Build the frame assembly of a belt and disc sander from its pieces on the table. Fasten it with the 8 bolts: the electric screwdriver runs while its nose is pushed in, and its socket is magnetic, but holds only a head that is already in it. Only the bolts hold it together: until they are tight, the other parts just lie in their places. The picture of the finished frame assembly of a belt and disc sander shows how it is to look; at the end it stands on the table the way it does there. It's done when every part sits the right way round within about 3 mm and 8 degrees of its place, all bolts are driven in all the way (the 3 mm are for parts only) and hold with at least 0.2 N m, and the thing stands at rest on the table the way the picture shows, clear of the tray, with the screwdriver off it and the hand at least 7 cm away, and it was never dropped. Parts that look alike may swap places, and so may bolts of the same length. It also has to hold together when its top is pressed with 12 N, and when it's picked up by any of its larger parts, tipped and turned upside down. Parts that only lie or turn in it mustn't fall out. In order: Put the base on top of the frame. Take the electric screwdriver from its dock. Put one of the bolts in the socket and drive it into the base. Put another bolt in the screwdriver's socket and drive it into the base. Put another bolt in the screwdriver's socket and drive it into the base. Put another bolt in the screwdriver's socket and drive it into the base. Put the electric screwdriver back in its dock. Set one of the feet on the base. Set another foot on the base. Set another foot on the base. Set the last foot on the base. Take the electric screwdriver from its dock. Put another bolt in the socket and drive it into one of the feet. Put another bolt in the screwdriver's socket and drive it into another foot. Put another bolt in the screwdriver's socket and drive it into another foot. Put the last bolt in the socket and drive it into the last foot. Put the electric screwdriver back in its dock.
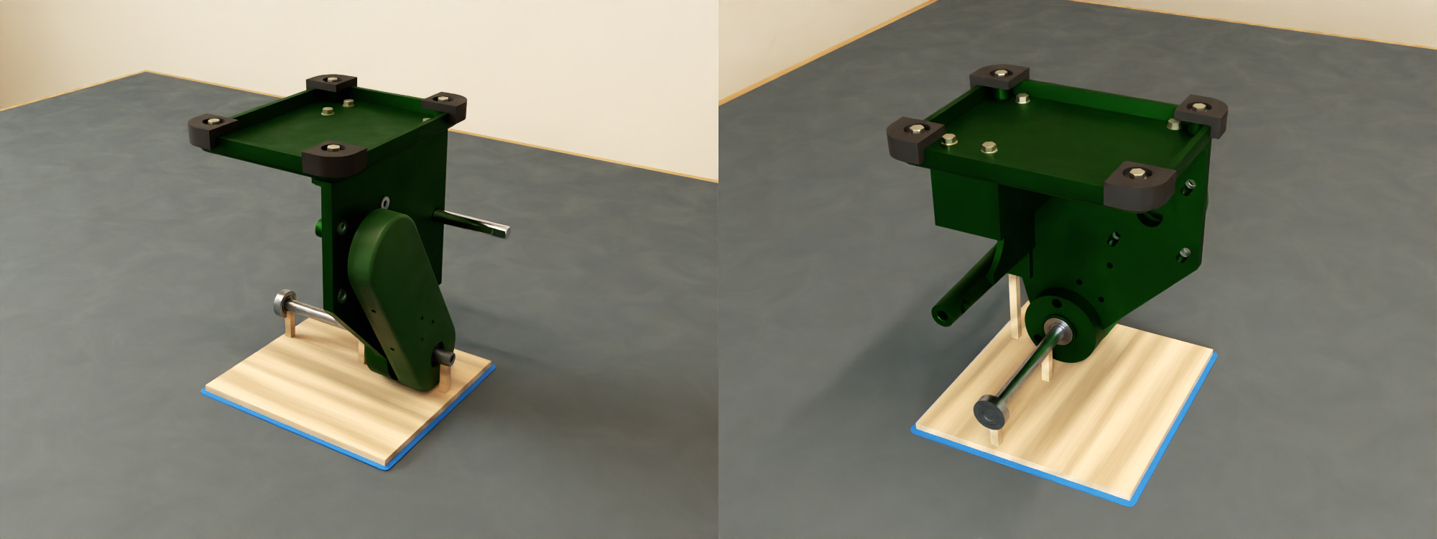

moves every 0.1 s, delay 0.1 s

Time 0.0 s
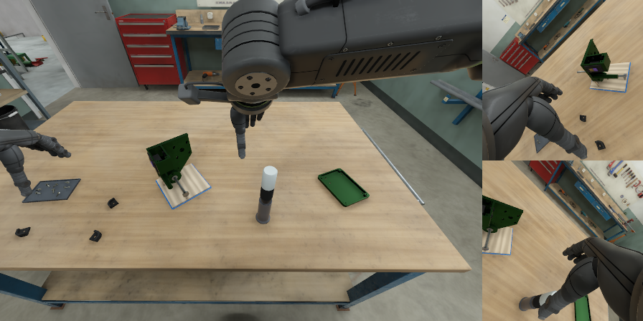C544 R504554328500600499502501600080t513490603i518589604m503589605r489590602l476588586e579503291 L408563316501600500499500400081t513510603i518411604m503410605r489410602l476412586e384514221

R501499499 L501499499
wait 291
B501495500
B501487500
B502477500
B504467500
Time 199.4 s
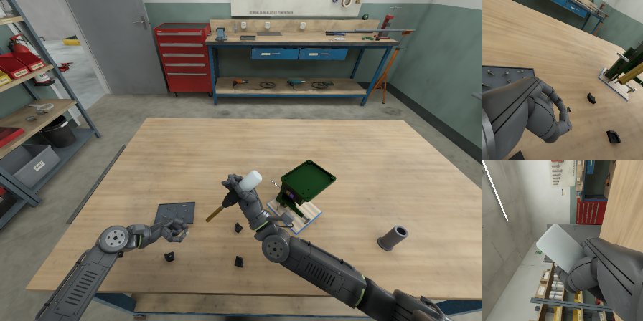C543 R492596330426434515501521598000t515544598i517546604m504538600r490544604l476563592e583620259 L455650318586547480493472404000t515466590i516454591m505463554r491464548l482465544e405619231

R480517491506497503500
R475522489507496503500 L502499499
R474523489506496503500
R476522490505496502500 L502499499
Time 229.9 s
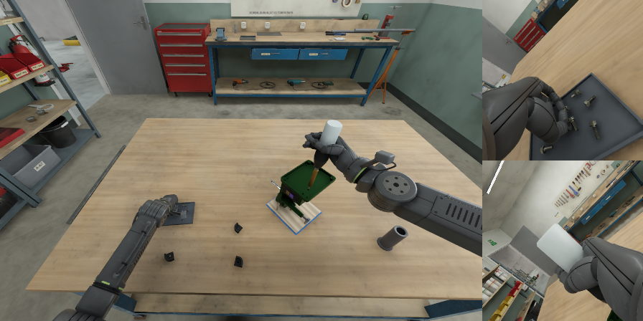C543 R542575345406498534534499594000t515544598i517546604m504538600r490543603l476565592e624572253 L433669354499600510512510401000t515466589i516454590m506463553r491464547l482465543e418624253

hold
hold
hold
hold
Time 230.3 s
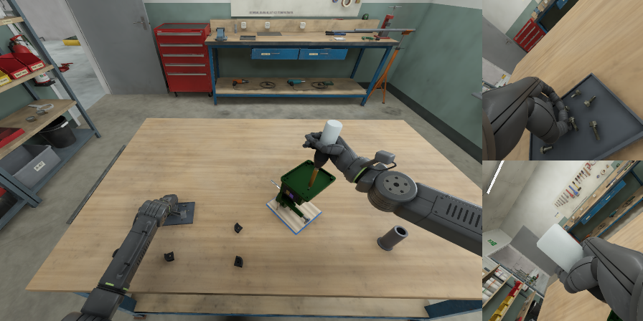C543 R542575345406498534534499594000t515544598i517546604m504538600r490543603l476565592e624571253 L433669354500600510512510401000t515466589i516454590m506463553r491464547l482464543e422625253

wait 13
Lt501496498
hold
hold
Lt501497499i500504499
Li500503499
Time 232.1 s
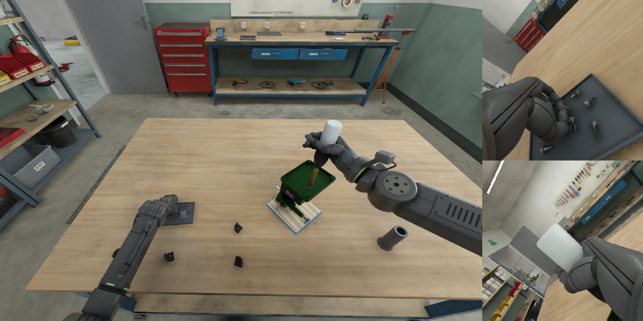C543 R542575345406498534534499594000t515544598i517546604m504538600r490543603l476565592e624571253 L433669354499600510512510401000t515466589i516454590m506463553r491464547l482464543e422625253

hold
hold
Lt501498499
hold
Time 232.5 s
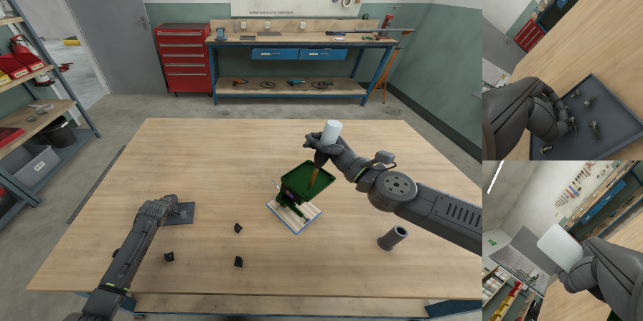C543 R542575345406498534534499594000t515544598i517546604m504538600r490543603l476565592e624571253 L433669354499600510512510401000t515466589i516454590m506463553r491464547l482464543e422625253

Li501502499
Lm500500501l500501501
hold
hold
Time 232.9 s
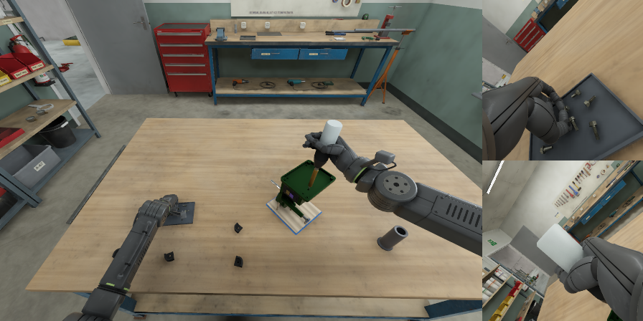C543 R542575345406498534534499594000t515544598i517546604m504538600r490543603l476565592e624571253 L433669354499600510512510401000t515466588i517454590m506463553r491464547l482465543e422625253

Lt500498500r500500501
R499497498 L499501499
R498493498500501500500
R495491496500502501500 L499500499i500502500
R489491495501505504500 L499498499t501498500
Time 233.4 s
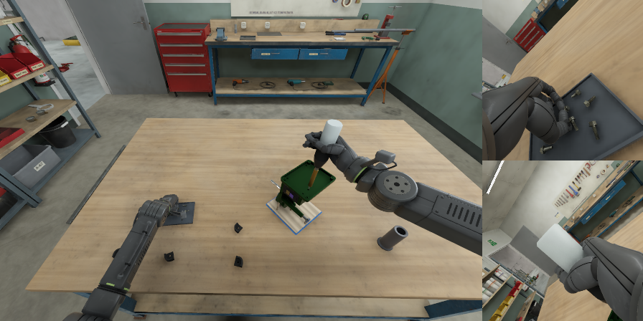C543 R542574345406498534534499594000t515544598i517546604m504538600r490543603l476565592e624571254 L433669354499600510512510401000t515466589i517454590m506463554r492464548l482465544e422625253

R480494492502508507500 L499496499
R471498490503512510500 L499493499i500503499
R464502486503515513500 L499490499t501497499
R460506483503516514500 L500487497501501498500
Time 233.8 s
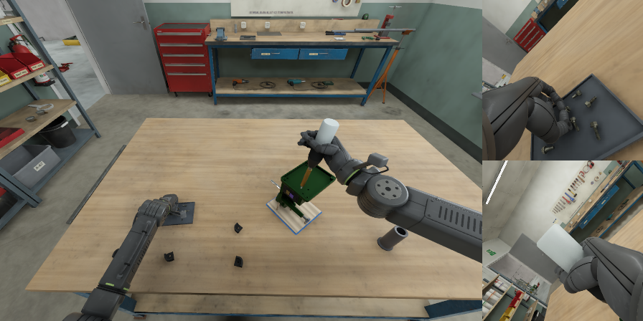C544 R535572343411489544544500590000t515544598i517546604m504538600r490543603l476565592e620577258 L433668354499600509512509401000t515466590i516454591m506463554r492464548l482465544e422625253

R458508482503516515500i499472483r499500500 L501486494503501496500
R458511483503515516500 L503486491505502493500t500496498
R459512484502511516500 L505488487507503490500i500503498
R461514486502505515500 L508490483508505488500
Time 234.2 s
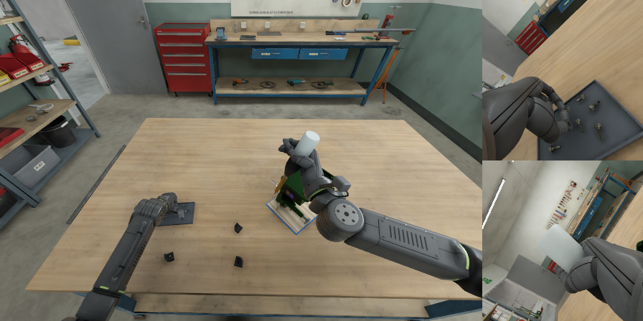C544 R524574339422474557557505582000t515544598i517546604m504538600r489543603l476565592e611591265 L434664352503599512511512401000t515466590i516454591m506463554r492464548l482465544e420625250

R463516488502497514500r501500500 L509491480510505486500
R466518490502489513500 L509492480510505485500
R468520491502484513500 L509492479511505485500
R470521492502480512500r500498500 L510493479511506484500
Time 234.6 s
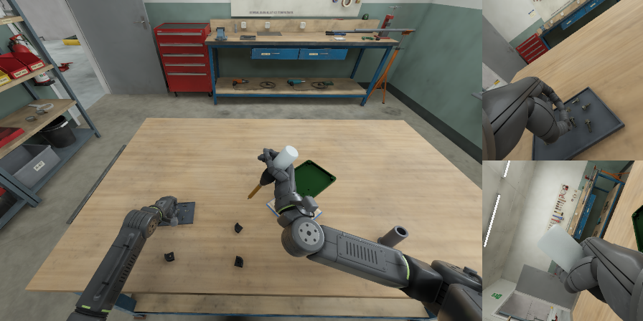C544 R512579335428460556556513582000t515544598i517546604m504538600r489544603l476565592e598605268 L437661347519596522508520402000t515466590i516454591m506463554r492464548l482465544e417625241

R472522492502479512500e491508498 L511494478511506484500
R472523492502478511500 L510494479510505484500
R472523492502478511500r500502500 L509493480508505485500
R472523491502479511500r500503501 L509493481506504485500
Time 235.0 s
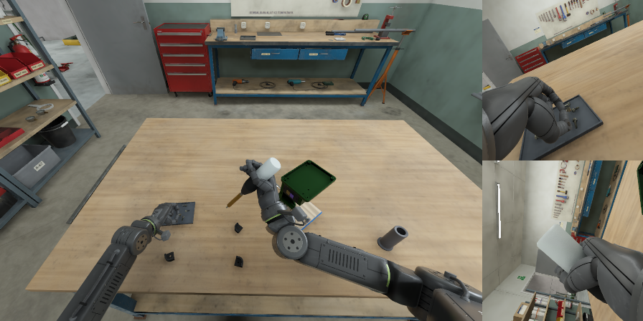C543 R501587332424445535530517594000t515544598i517546604m504538600r489543604l476565592e592610267 L441658340539586532507532406000t515466590i516454591m506463554r492464548l482465544e409622230

R475520491501481509500r500501500 L509494483502504486500
R479517492501484507500r501496499 L509495484497504486500
R485512495501488505500t509527478i499473484 L508494486492504487500
Rr500497499 L508494486488505488500
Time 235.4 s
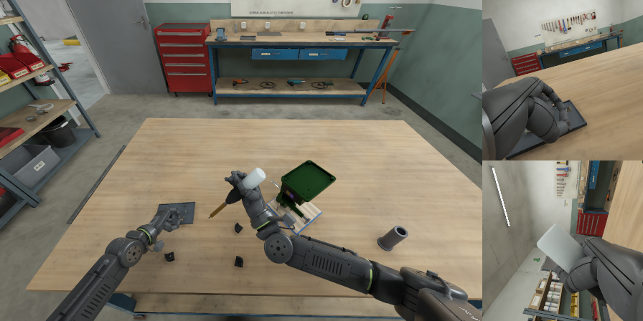C543 R493593329425436518508518598000t515544598i517546604m504538600r490543604l476565592e588612269 L445656334554578531508532406000t515466590i516454591m506463554r492464548l482465544e402617229

Rr499501500 L508494487486505488500
Ri499472483r499503501 L509493487485505488500
Rr500501501 L509493487485504488500
Rr501498499 L508494487485504489500
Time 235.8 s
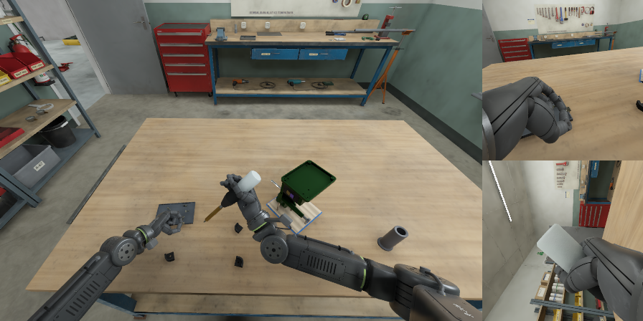C544 R491595329426435514504517598000t515544598i517546604m504537600r489545604l476565592e588612269 L448654330566574516506516401000t515466590i516454591m506463554r492464548l482465544e396612231

L508495487485504489500
Rr500499499 L509495487485504488500
Rr500499500 L509494487485504488500
Rr500499500 L509494487485505488500
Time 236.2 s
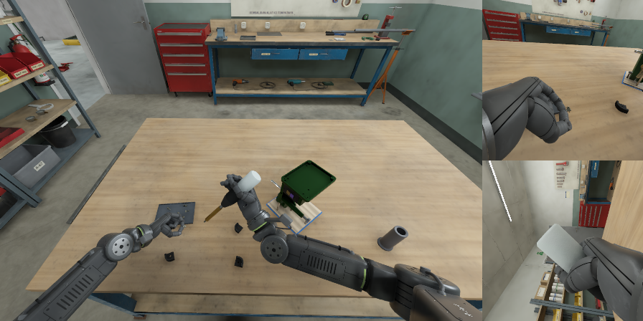C543 R491595329426435514504517598000t515544598i517546604m504537600r490543603l476565592e588612269 L451653325576565500503497400000t515466589i516454591m506463554r492464548l482465544e393610233

L509495487486505489500
Rr500499500 L508495487486504489500
L507495488488504490500
Rr500501500 L506496490489503492500
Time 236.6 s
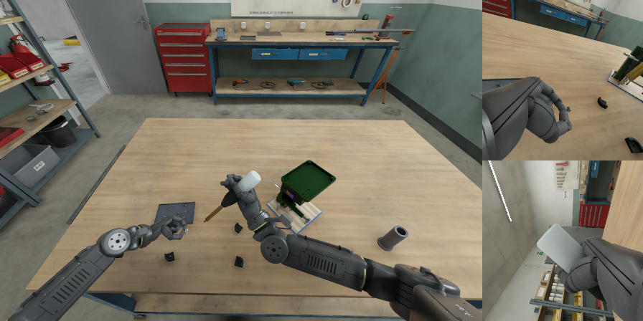C543 R491595329426435514504517598000t515544598i517546604m504537600r489543604l476565592e588612269 L454651321583554486496481402000t515466589i516454591m506463554r492464548l482465544e393609234

L505497493493502495500
L503498496496501497500
Rr501497499
Rr501496499
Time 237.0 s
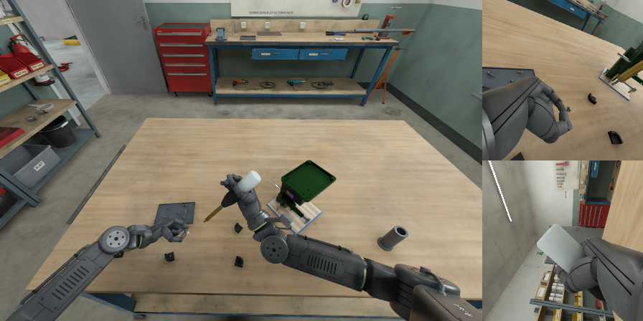C543 R491595329426435514504517598000t515544598i517546604m504537600r489544604l476565592e588612269 L455650319586547480493473404000t515466589i516454591m506463554r492464548l482465544e393609235

hold
Rr499500500
Rr499502501
hold
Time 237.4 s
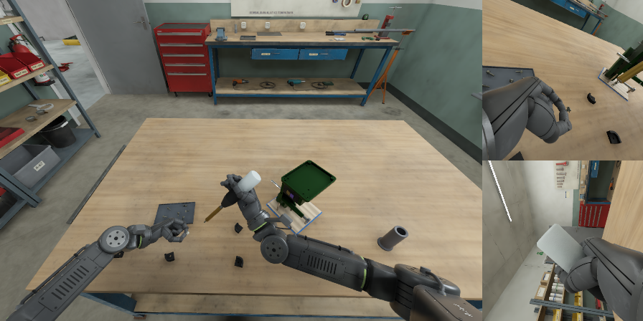C543 R491595329426435514504517598000t515544598i517546604m504537600r489544604l476565592e588612269 L455650319586547480492473404000t515466589i516454591m506463554r492464548l482465544e393609235

Rr501500500 Lt500497498
Rt508527478r500499499 Li501503499
Rr500498499
Rr500497499
hold
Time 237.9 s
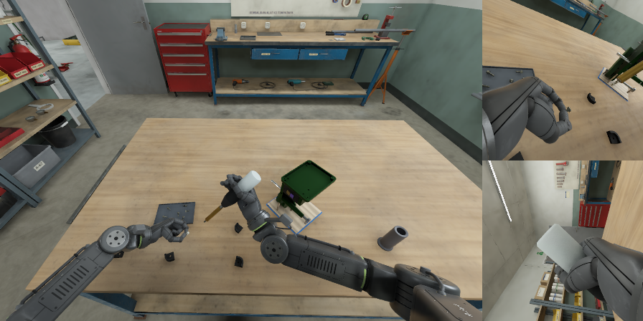C543 R491595329426435514504517598000t515544598i517546604m504537600r489543603l476565592e588612269 L455650319586547480492473404000t515466589i516454591m506463554r492464548l482465544e393609235

Rr500499500
Rr500501501
hold
Rr500501500
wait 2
Rr501497499
Rr501496499
hold
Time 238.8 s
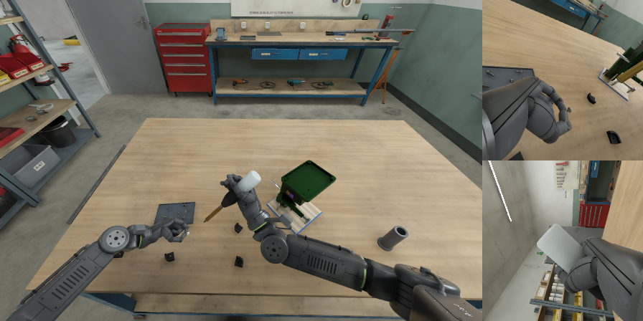C543 R491595329426435514504517598000t515544598i517546604m504537600r490543603l476565592e588612269 L455650319586547480492473404000t515465589i516454592m506463554r492464548l482465544e393609235

Rr499500500
Rr499502501
hold
R499499498
R496502495503498501500r501499499
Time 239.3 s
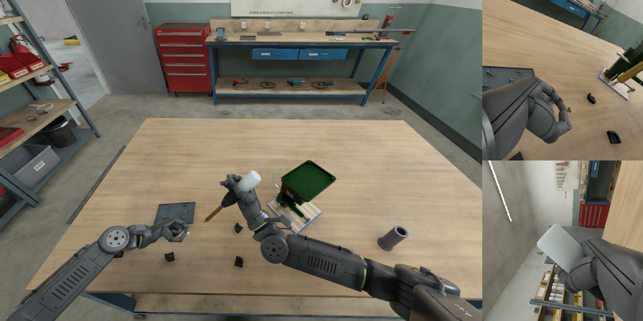C543 R491595329426435514504517598000t515544598i517546604m504537600r489544604l476565592e588612269 L455650319586547480492473404000t515465589i516454592m506463554r492464548l482465544e393609235

R491507491507495501500
R486512487512492502500r501498499
R482516485515490502500r500496499 L501499499
R479518483516489502500r500497499 L501498499
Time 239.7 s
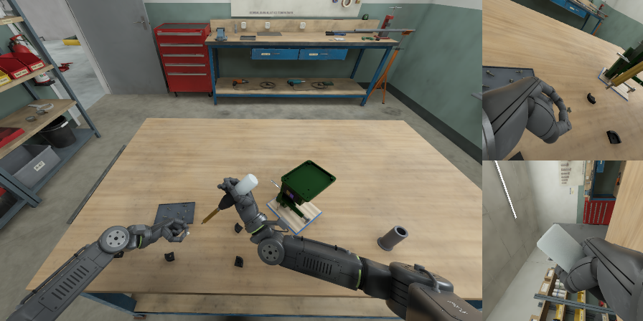C543 R488598326426433504498509600000t515544598i517546604m504537600r490543603l476565592e584612272 L455650319586547480493473404000t515465589i516454592m506463554r492464548l482465544e393609235

R478518483515489502500r500499500 Li500504498
R480516485512491502500r500502501 L501498499
R483514489509493501500m500499500 L501498499
R487511493 Lt501497499
